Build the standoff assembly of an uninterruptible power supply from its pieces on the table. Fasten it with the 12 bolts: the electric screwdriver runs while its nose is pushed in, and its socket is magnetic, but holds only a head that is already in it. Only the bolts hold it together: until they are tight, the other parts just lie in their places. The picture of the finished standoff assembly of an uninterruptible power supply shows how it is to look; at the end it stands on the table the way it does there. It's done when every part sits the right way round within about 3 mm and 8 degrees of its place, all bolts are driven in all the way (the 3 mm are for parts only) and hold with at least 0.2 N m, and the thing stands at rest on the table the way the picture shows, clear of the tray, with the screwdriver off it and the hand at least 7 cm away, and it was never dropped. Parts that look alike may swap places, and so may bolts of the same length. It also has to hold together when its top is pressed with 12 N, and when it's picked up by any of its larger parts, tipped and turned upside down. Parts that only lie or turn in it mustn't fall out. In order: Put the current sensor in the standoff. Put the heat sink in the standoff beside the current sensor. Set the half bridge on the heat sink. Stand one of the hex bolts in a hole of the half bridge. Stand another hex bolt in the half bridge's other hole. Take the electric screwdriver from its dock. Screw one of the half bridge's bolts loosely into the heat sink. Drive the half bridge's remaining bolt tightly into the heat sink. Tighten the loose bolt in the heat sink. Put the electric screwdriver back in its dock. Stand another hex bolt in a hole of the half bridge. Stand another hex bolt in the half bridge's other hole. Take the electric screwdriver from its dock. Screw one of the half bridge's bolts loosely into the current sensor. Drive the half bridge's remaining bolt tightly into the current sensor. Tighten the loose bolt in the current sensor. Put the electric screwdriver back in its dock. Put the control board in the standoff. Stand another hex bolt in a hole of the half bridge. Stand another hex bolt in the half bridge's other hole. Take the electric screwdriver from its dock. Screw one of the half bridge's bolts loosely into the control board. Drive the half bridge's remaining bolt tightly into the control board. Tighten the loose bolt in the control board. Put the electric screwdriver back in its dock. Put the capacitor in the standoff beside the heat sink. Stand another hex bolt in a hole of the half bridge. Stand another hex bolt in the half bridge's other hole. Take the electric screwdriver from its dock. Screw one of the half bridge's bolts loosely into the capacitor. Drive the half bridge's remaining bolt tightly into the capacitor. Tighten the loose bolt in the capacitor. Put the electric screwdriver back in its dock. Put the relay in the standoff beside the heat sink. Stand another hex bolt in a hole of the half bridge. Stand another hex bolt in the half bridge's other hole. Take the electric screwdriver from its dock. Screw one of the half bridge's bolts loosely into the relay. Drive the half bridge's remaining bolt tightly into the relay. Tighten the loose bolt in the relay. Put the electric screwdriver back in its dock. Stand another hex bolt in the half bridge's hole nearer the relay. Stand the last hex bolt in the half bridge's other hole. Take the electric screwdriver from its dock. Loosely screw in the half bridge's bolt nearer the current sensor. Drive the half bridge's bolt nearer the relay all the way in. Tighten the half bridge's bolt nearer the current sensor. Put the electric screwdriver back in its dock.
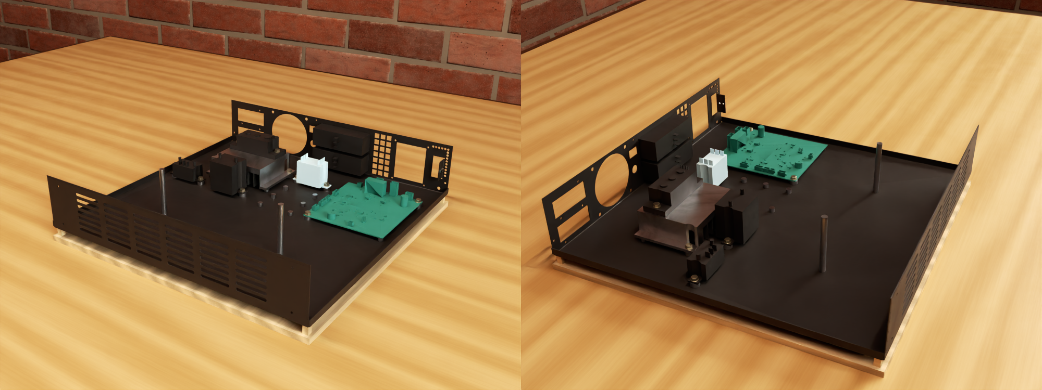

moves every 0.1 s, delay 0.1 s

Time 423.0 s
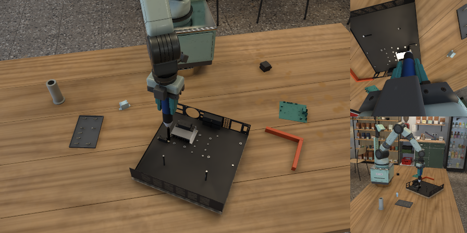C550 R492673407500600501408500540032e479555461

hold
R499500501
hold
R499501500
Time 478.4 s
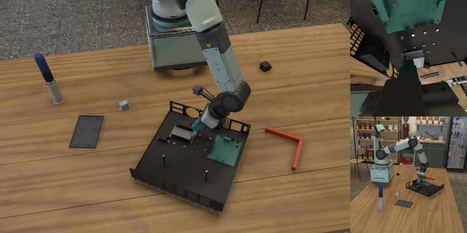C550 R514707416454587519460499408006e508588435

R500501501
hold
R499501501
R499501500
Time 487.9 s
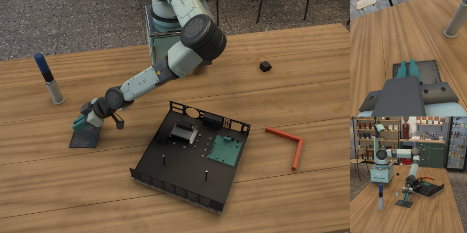C550 R408710421422563499498500600011e518624429

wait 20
R500502500
R500504500
R501504501
R501504501
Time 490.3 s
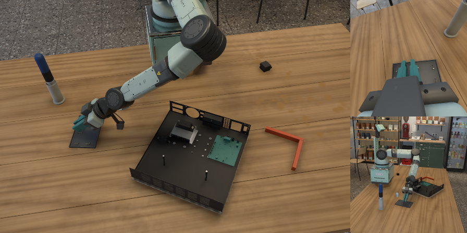C550 R408710421422563499498499600011e518625429

R500505500
R500505500
R500504500
R501504500
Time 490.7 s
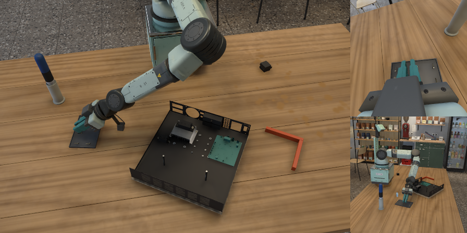C550 R408713421422563499498499600011e518627429

R500505500
R500505500
R500505500
R500505500
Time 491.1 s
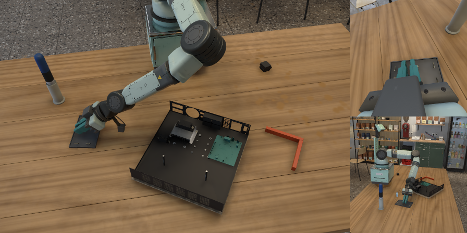C550 R408715421422563499498499600011e518628429

R500505500
R500506500
R500506500
R500505500
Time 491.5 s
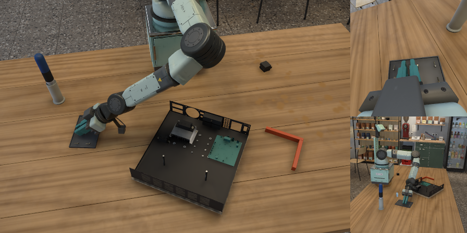C550 R408717421422563499498499600011e518631429

R501503500
R500500500
hold
R500500500
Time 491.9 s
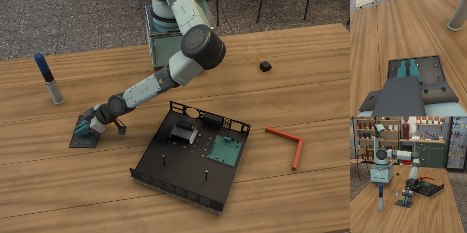C550 R408718421422562499498499600011e518632429

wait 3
R500500500500500500497
hold
hold
R500500500500500500497
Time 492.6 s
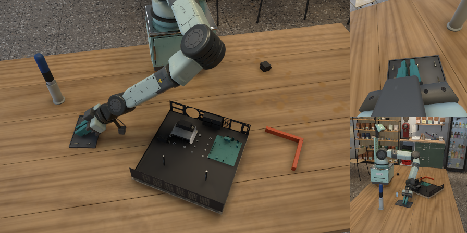C550 R408718421422563499498499600007e518631429

hold
hold
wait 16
R500496500
R501491500
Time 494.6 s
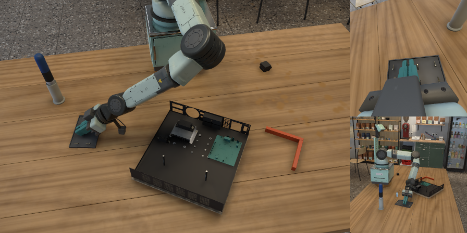C550 R408718421422563499498499600006e518631429

R508483500498500496500
R517477501497501491500
R530482502495503485500
R544490502494504479500
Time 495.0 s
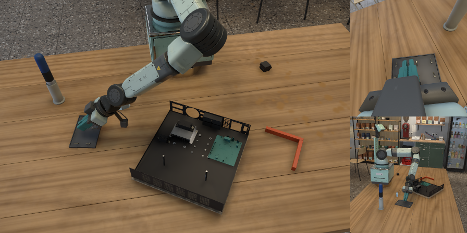C550 R414710421428569497499503600006e518619429

R552495503493505475500
R553496503493505474500
R554495502493506473500
R554495502494506474500
